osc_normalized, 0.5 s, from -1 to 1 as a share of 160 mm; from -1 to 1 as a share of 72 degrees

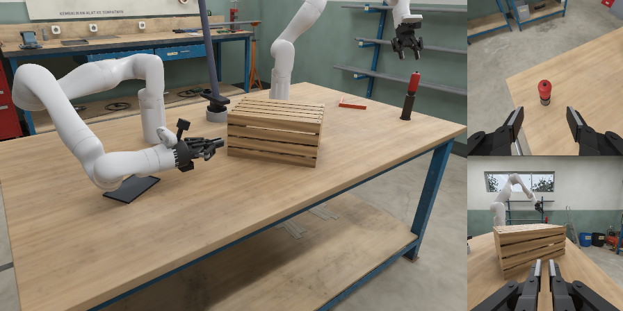R 481 -312 133, 0 100 0, 100 0 0, 11. L 435 754 275, 54 -29 -79, -48 -88 -1, 65. Camera 1245 -787 534, -73 52 -44, 58 82 0

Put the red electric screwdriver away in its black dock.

done
